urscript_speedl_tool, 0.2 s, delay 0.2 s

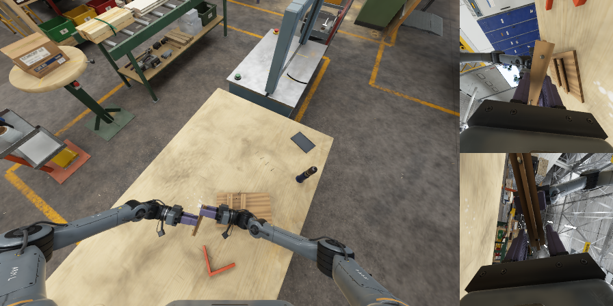R -127 768 74, -96 -18 20, 7 -88 -47, 40. L -163 789 30, 96 19 -21, -7 88 47, 28. Base. Head 0 64. Camera 930, 0 90 44, 100 0 0

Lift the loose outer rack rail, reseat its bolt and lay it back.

speedl(in_tool([0.002, 0.003, -0.011, 0.00, 0.00, 0.00]), a=5) # right
rq_move(147) # right
speedl(in_tool([0.000, 0.000, 0.000, 0.00, 0.00, 0.00]), a=5) # left
rq_move(255) # left
set_base([0.000, 0.000, 0.00])
set_head([0.00, 0.00])
